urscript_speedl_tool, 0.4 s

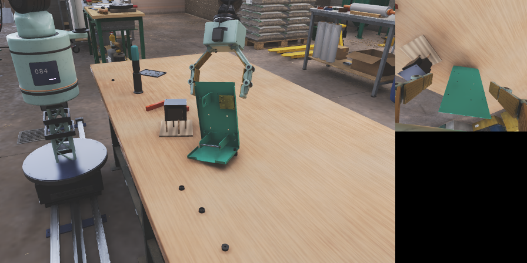R 67 373 972, -12 87 -47, 86 -14 -48, 170. Base. Camera 538, 0 46 89, 100 0 0

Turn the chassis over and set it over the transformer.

speedl(in_tool([-0.002, 0.035, 0.091, -0.01, -0.34, 0.00]), a=5)
rq_move(17)
set_base([0.000, 0.000, 0.000])
